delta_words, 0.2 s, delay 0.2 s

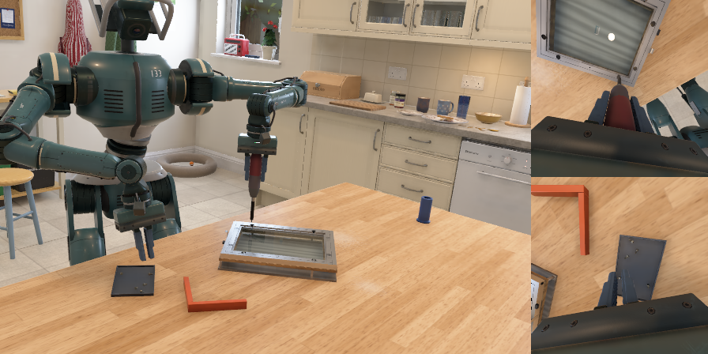R -248 541 1138, 19 98 -9, -85 12 -51, 10. L -1 416 1441, -1 100 0, -100 -1 -1, 35. Base. Camera 614, 2 28 96, 100 -7 0

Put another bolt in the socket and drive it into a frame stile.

R left 5 down 3 near 15 tipaway 4 cw 16 tipleft 4 open 1 L up 2 close 34
